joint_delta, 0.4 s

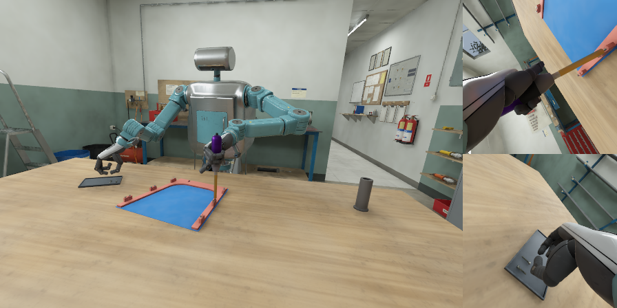R joints 48 13 -33 80 -4 -88 68, 633 -210 33, 7 6 -100, 76 -64 2, 0, tips 17 37 107, 18 58 108, 6 43 74. L joints 65 57 -72 110 -3 -52 5, 638 314 164, 71 60 -36, -64 77 2, 0, tips 65 -96 79, 21 -30 76, 5 -27 63. Torso joints 249. Base. Camera 1187 598 353, -89 -40 -24, -42 91 4

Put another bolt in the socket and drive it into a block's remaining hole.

R500500500498500501500500t500500500i500500500m500500500 L495497500493496505504501t500501501i501500491m500494495
